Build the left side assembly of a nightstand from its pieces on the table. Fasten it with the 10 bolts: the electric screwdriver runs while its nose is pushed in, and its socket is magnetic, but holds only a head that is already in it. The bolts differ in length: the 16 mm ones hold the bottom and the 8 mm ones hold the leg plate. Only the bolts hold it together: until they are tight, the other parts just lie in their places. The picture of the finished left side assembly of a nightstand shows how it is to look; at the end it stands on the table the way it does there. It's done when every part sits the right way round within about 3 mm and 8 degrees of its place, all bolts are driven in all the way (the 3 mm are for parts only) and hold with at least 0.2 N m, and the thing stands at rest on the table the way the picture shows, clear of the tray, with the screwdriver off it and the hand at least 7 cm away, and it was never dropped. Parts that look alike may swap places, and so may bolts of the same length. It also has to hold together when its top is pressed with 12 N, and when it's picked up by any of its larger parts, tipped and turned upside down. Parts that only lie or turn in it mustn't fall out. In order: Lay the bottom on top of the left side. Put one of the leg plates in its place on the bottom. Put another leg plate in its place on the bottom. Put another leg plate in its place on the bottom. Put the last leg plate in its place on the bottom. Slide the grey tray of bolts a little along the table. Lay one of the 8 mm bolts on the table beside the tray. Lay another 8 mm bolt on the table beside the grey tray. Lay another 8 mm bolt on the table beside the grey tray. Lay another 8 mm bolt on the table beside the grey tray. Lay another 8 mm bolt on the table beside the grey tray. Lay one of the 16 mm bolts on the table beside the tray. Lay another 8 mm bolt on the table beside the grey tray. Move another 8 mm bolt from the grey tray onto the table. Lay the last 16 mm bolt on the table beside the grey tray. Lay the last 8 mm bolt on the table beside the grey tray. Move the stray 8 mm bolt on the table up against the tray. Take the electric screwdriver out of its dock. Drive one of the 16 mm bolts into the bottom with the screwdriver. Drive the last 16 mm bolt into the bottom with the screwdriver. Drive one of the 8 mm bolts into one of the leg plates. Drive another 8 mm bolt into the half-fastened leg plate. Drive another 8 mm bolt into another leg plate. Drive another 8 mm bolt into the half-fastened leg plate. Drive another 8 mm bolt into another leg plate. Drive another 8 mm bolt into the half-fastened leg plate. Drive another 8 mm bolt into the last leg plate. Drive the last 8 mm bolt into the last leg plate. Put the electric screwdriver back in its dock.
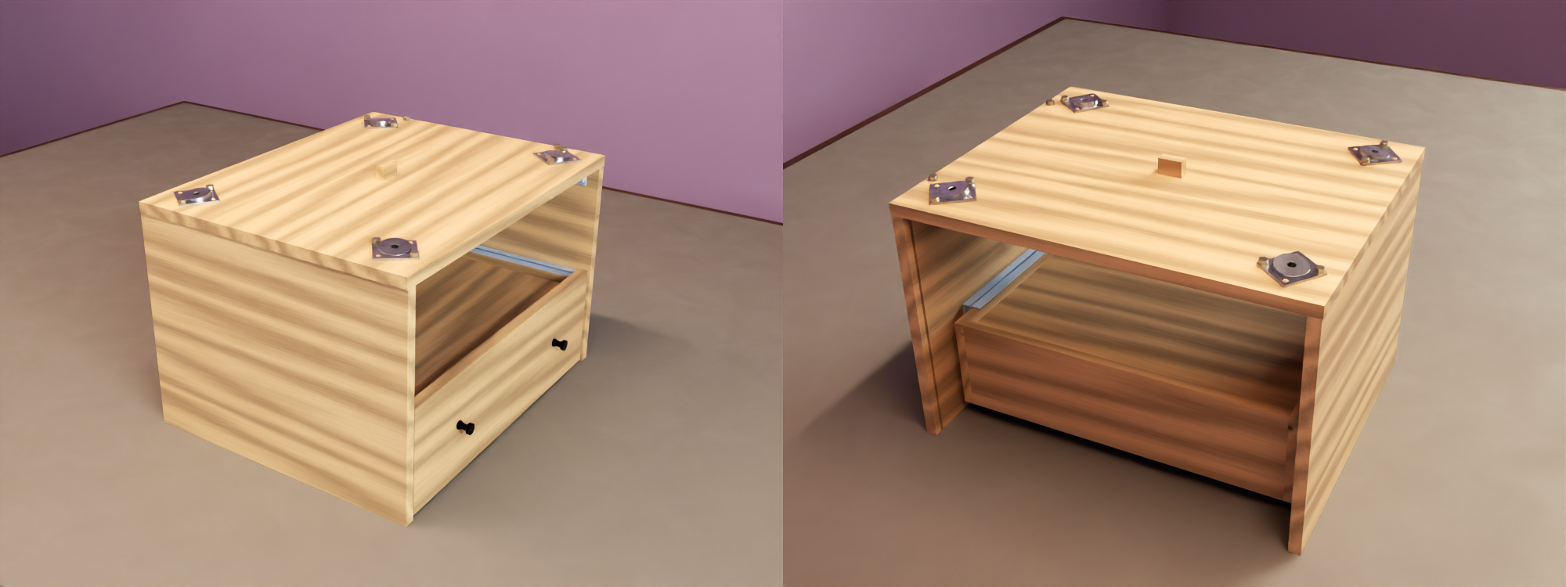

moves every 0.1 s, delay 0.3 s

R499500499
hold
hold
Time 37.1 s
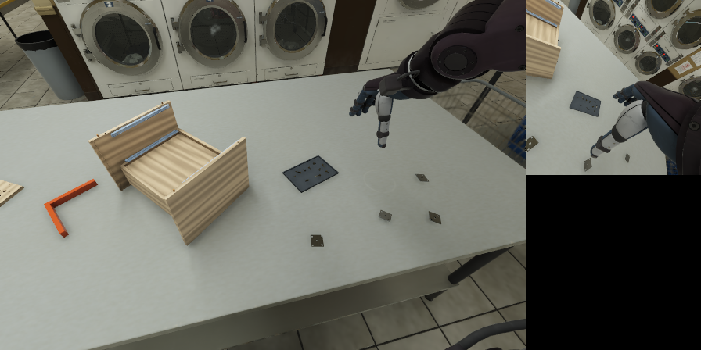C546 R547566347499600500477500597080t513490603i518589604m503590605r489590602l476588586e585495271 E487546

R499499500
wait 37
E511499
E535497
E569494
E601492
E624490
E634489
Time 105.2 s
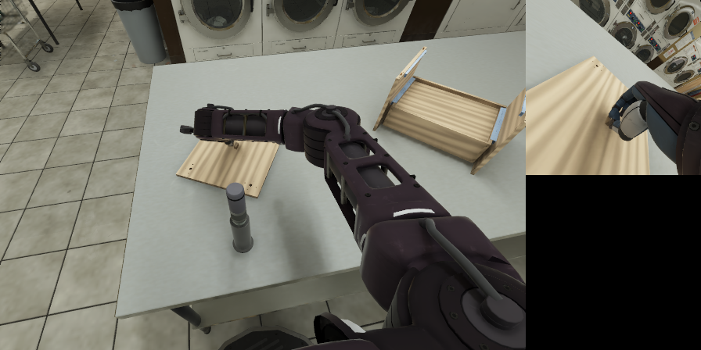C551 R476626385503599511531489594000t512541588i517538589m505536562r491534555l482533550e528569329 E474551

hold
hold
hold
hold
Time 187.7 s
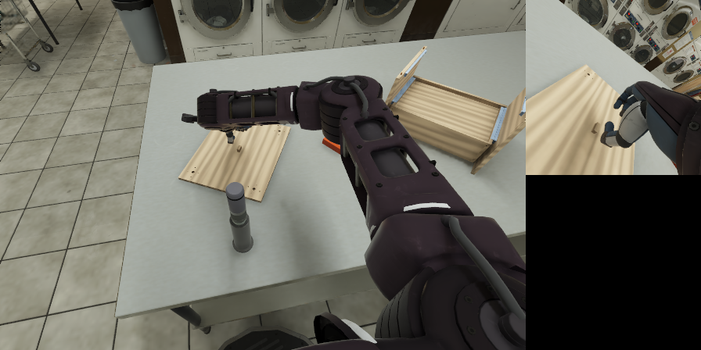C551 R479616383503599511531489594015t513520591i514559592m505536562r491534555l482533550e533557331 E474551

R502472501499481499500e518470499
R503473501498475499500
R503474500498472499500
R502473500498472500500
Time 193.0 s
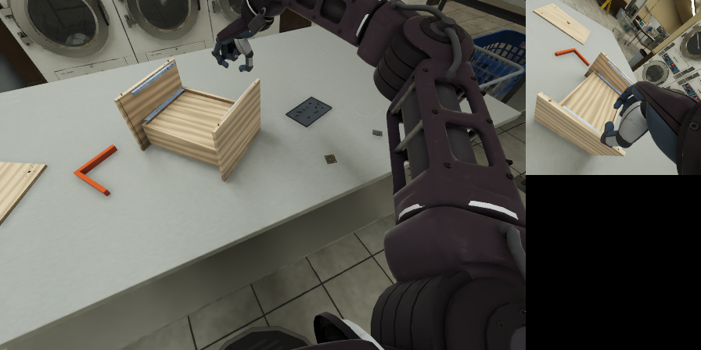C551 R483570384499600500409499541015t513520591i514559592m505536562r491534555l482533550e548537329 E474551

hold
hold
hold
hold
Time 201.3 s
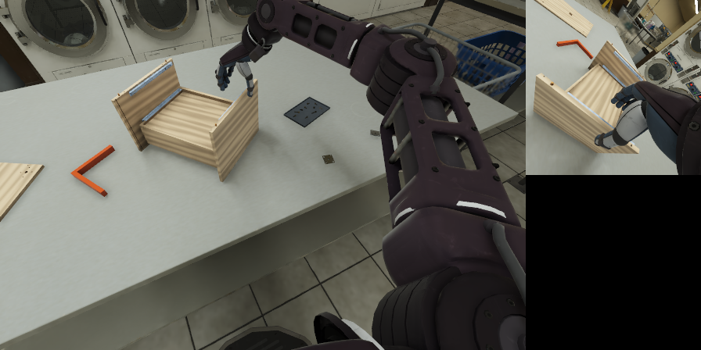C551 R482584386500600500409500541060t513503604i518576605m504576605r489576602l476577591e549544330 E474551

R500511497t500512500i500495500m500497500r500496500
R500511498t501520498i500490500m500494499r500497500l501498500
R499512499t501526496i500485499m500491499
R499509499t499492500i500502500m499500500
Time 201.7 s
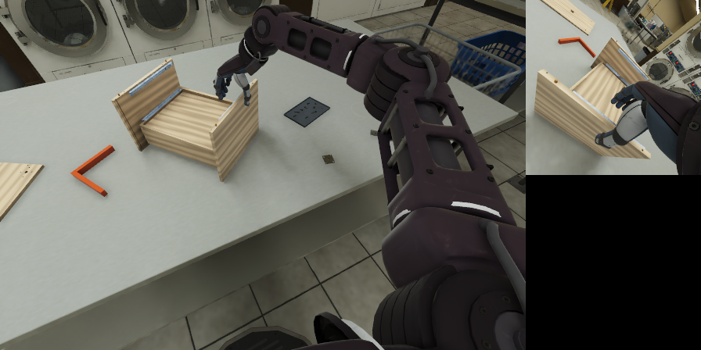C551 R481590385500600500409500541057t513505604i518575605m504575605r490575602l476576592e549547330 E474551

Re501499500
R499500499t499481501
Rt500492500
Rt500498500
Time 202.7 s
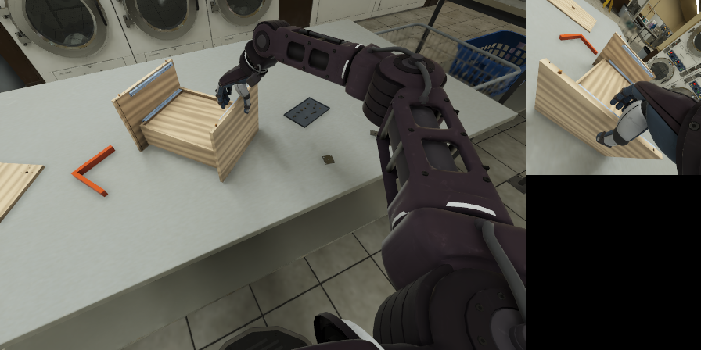C551 R481595385500600500409500541052t512507604i518571605m503571605r490572602l477573592e549549330 E474551

R500499499t500502500i500497500m500498500r500494500l500495500
Rt501510498i500495499m500498499r500495500l500496500
Rt502522494i500489497m500494498
Rt504532487i499482494m500489497
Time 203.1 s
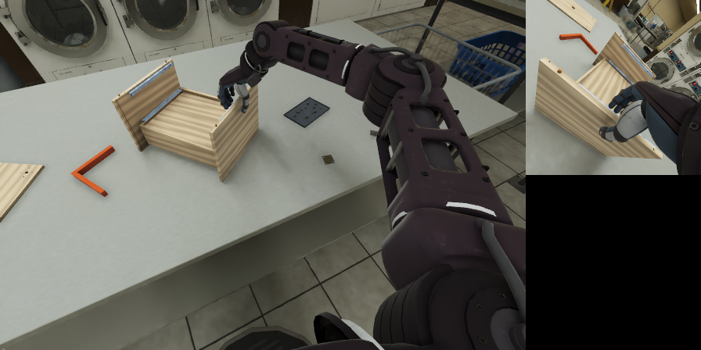C551 R481595385500600500409500541030t512518604i518561606m504560605r490561602l477562592e549549330 E474551

Rt503527487i499486495r500497500l500497500
Rt502524489i500491497m500494498r500495500l500495500
Rt501514495i500492498m500497500r500495500l500495500
Rt502518492i500488495m500495498
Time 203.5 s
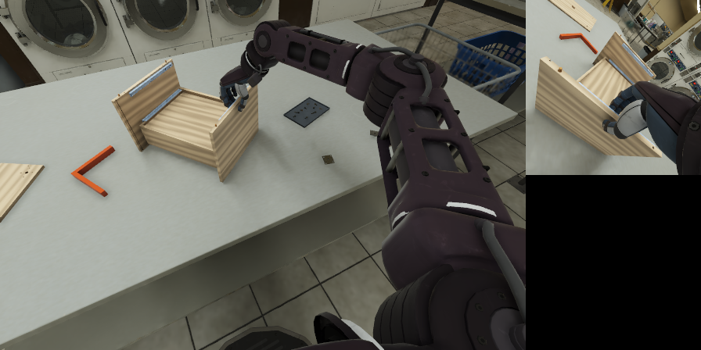C551 R481595385500600499409501541009t514529602i517549603m504554603r490556602l477558592e549549330 E474551

Rt502521490i499487495m500494498
Rt503524488i499485494m500493498r500497500
Rl500498499
Rt503525488i501485494m501493498r500495498
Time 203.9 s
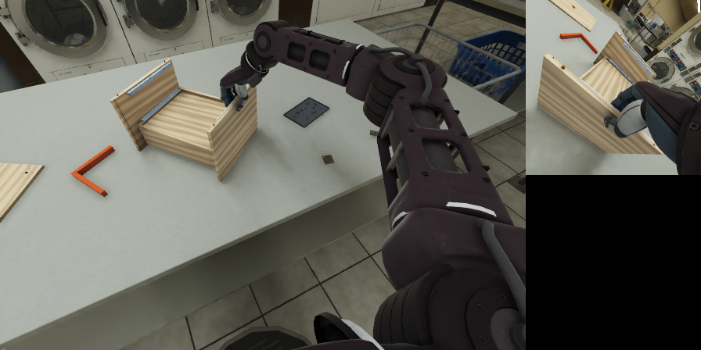C551 R481596385501600499409501541005t514532602i517549603m503550603r490552603l477554592e549549330 E474551

Rt503525487r501494498
Rm501494497
Rr501495498l501499500
hold
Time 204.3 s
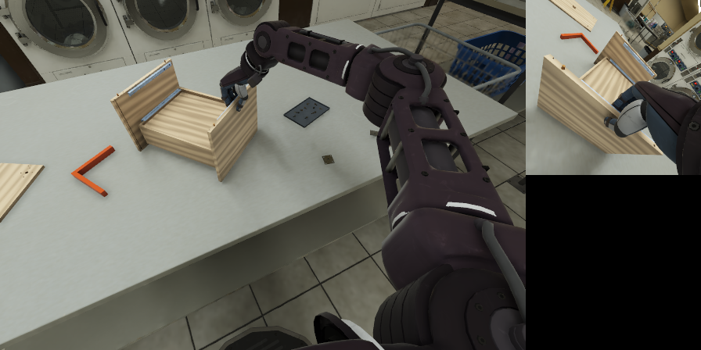C551 R481596385501600499409501540003t514532602i517548604m503549604r489550603l476554592e549549330 E474551

R497497499501501501500
Rr500496498
hold
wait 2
R498497499
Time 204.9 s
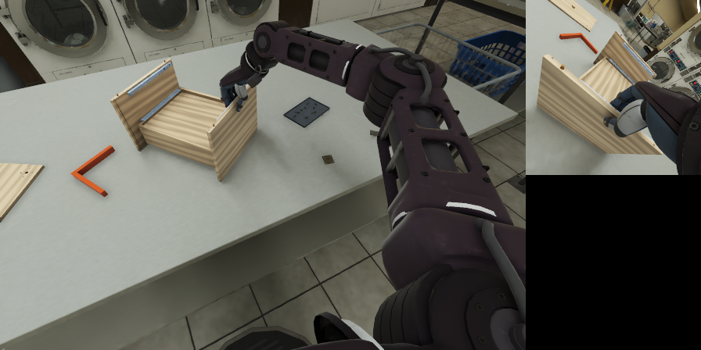C551 R481596385500600499409501541003t514532602i518548604m504549604r490550602l477554592e549549330 E474551

R499497497i498485493
R499497495501501501500
R500497494m500493496
R500497494500502500500
R501497493t505524488i502484492
R501497493501502500500
R502497493
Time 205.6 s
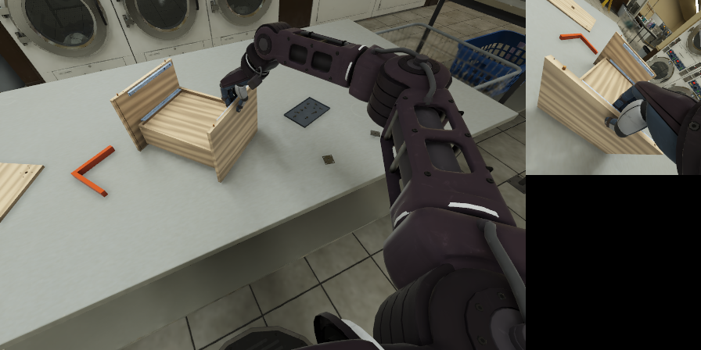C551 R481596383500600499409500541003t512533602i514549604m504549604r489551603l477554592e551549329 E474551

R502497493501502501500l500498500
R502497493i503483492
R503496493500502500500
R503496494500502500500
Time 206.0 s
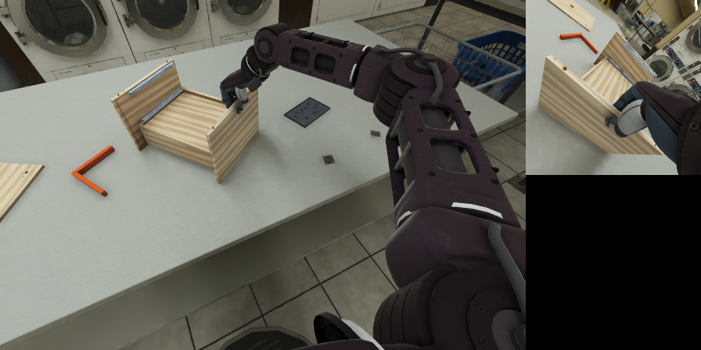C551 R482596381500600499410500543003t512533602i514549604m504549604r489551603l477554592e553548329 E474551

R502496494501502500500
R502496493501502500500m500492496l500498500
R502496493t504523488
Rl500497499
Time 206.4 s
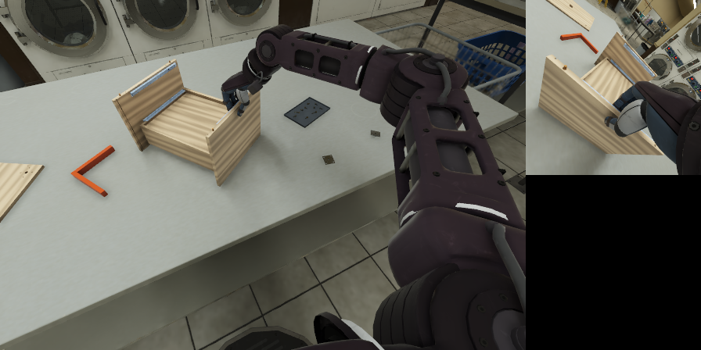C551 R483596379500600499411500545003t513533602i515549604m504549604r489551603l477554592e555548328 E474551

hold
Rr500496499
Rl500498500
hold
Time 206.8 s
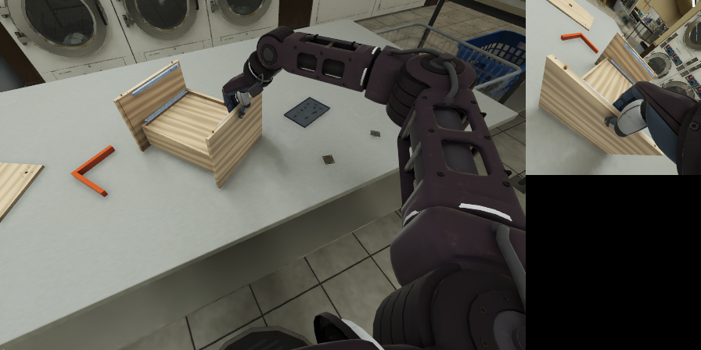C551 R483596377500600499411501546003t513533602i515549604m503549604r489551603l476553592e557548328 E474551

Ri502482491r501495498
Rl501497500
hold
R500497498i500483492
Ri499484492r500496499l500497499
Ri501483492
Ri503482491
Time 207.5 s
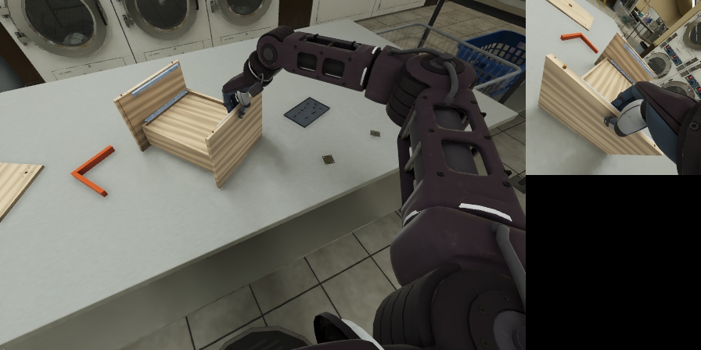C551 R483596377500600499411500546003t514533602i517549604m503549604r490550603l476553592e557548328 E474551

Rr500495498
hold
Ri499484492
hold
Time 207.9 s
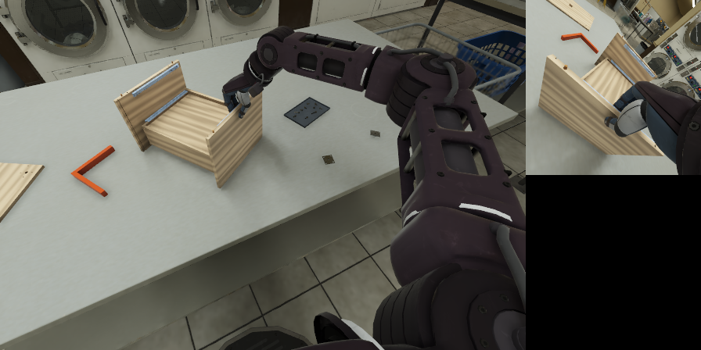C551 R483596377500600499411501546003t513533602i514549604m503549604r489550603l476553592e557548328 E474551

Rt502523488
Rt503523489i501483492
hold
Ri502482491m501492495
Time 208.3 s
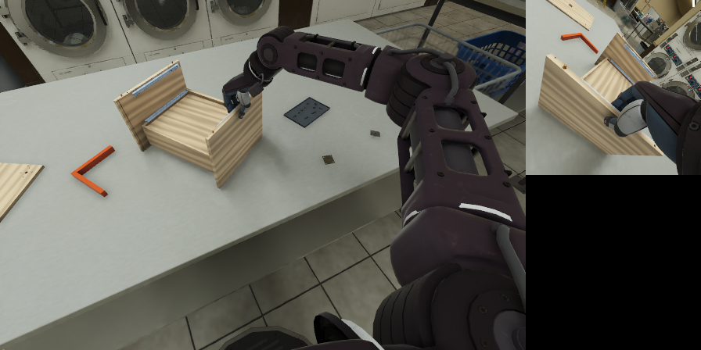C551 R483596377500600499411501546003t513533602i516549604m503549604r488549603l476553592e557548328 E474551

Ri503482491l501498500
hold
Rt502524488i499484493r501496499
Rl500497499
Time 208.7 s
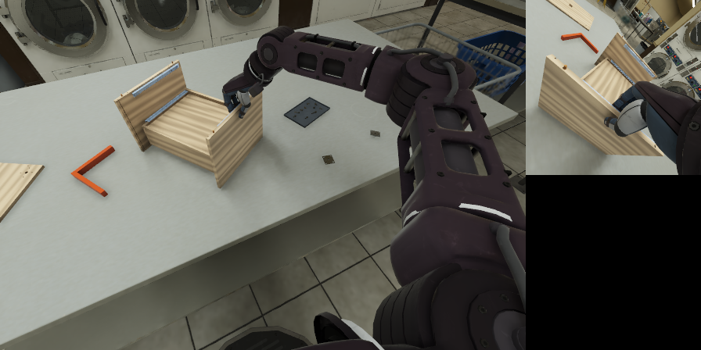C551 R483596377500600499411501546003t513532602i517548604m504548603r488549603l476553592e557548328 E474551

hold
Ri498485492r501498499
Rl501498500
Ri499484492
Ri502482491r500496498
hold
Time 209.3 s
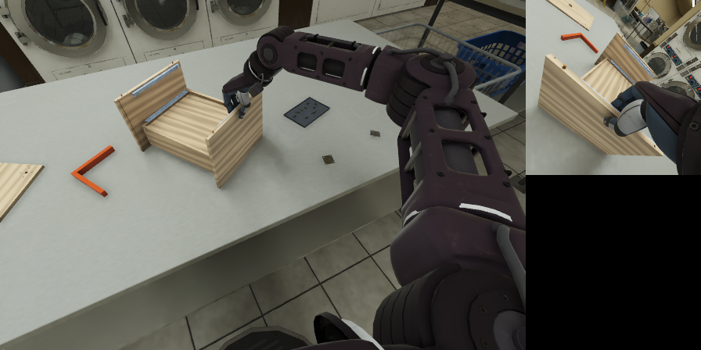C551 R483596377500600499411501546003t513532602i516548604m504548603r489549603l476552592e557548328 E474551

Rt504523488
Ri500483492
Ri500484492
hold
Ri501483491
Ri503482490
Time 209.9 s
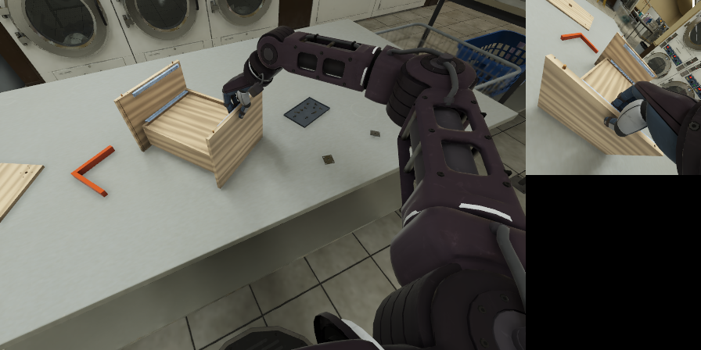C551 R483596378500600499411501547003t513532602i517548604m504548603r489549603l477552592e557548328 E474551

Ri502482491l500498499
Ri501483492
Ri499484492
hold
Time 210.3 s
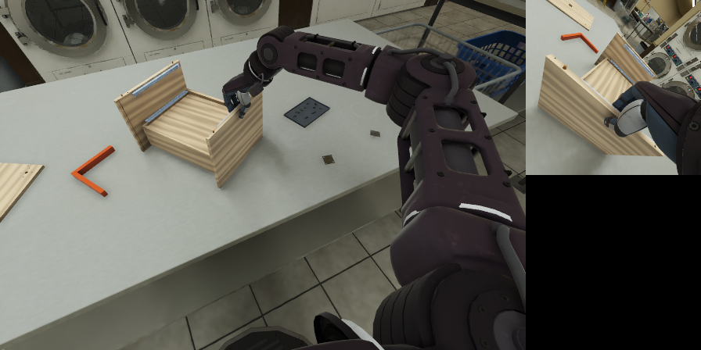C551 R483596377500600499411501546003t513532602i516548603m504548603r489549603l477552592e557548328 E474551

hold
Ri495488494m499493496r501497499l500499500
Rt501525488i494490495l501499500
Ri495488494
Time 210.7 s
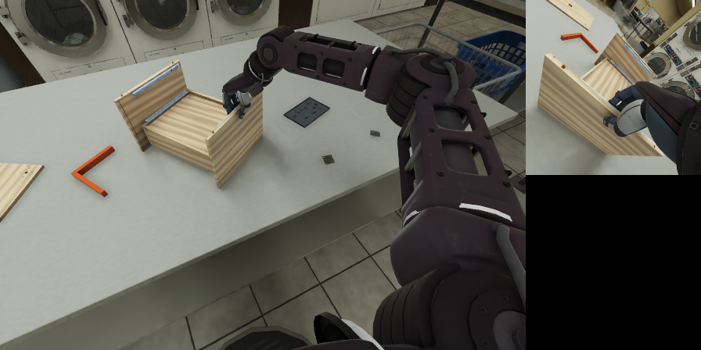C551 R483596378500600499412501547003t515532603i523547604m504548603r489549602l477552592e557548328 E474551

Rt502523488i497485492
Rt502523489i497484492m501493497
Ri499483492
R500498495501502501500i503481491
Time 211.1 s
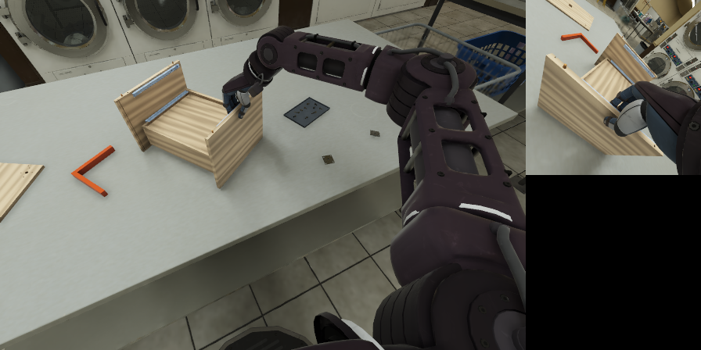C551 R483595377500600499411500547003t514532602i519548604m503549603r489549603l477553592e557548328 E474551

R502498491501503501500i503481490m501493496
R503497488501503500500i502482490
R504496487500503500500i501482491
R505496487500503500500i500483492l500498500
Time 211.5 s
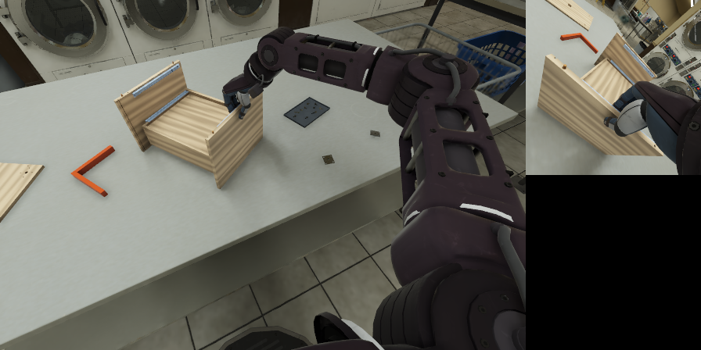C551 R483596376499600499412500548003t513532603i515548604m503548604r489549603l477553592e558548327 E474551

R505496488501503500500e510494496
R504497488501503500500t501525488i500480490m500490495
R503496488501503500500i502478489r500496498l500497499
R504497487500503500500t503525488
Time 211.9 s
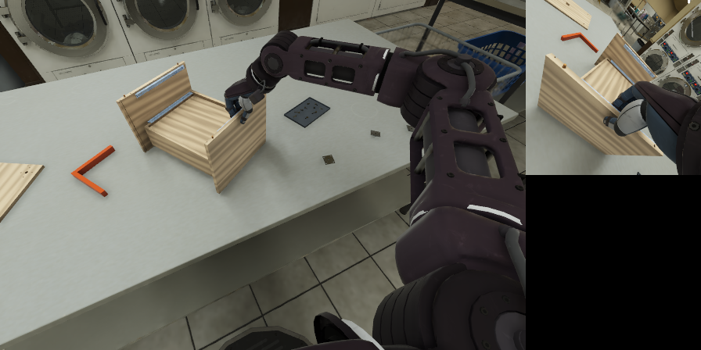C551 R485596372500600499414500551003t514533603i515548604m503549604r489549603l477553592e562547326 E474551

R504496487500503501500i499481490m502491496
R503496487501503501500t501526487i498482491m502492496l500499500
R502496487501503500500r501497499
R503496487m501491495
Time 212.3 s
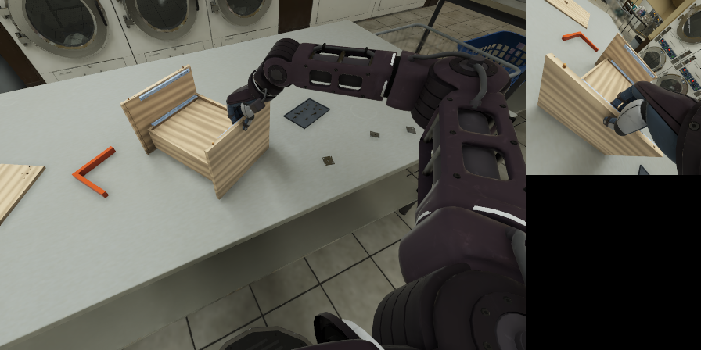C551 R487597368500600499416500554003t514532603i518547604m502548604r489549602l476552592e565547324 E474551

R503497487500502500500l501498499
R503497487500503500500
R503497488m500490495
R504497489501502500500r500497499l500499500
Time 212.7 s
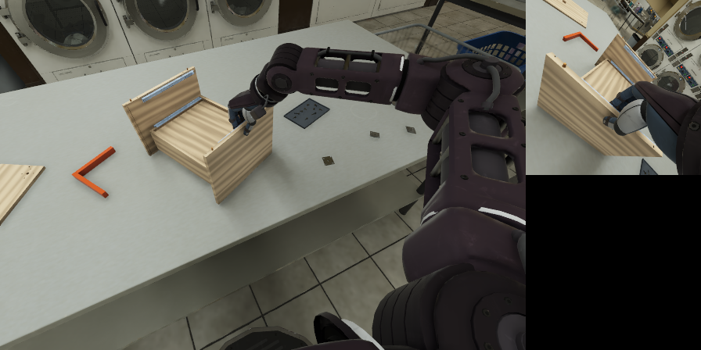C551 R488596363500600500418500557003t515532603i519548604m504548604r490549603l476552592e568546323 E474551

R503498489501502500500
R503498488500502500500l501499500
R504497488500502500500t500526487
R504496488501502500500i497481490
